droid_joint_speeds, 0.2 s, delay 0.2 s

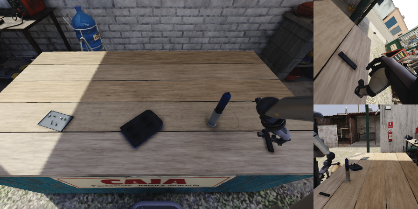R joints 150 41 -13 105 99 63 -43, 377 -461 86, -1 1 -100, -37 -93 0, 20, tips 14 16 91, 14 62 91, 6 37 62, -8 34 55. Torso joints 697. Base. Head 0 50. Camera 128 -2 605, 64 0 -77, 0 -100 0

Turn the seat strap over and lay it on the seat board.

[-0.22, 0.12, 0.09, -0.30, -0.03, -0.12, -0.21, 0.75, 0.000, 0.000, 0.000, 0.000, 0.000, 0.000, 0.000, 0.000, 0.000, 0.000, 0.000, 0.000, 0.000, 0.000, 0.000, 0.00, 0.00, 0.00]
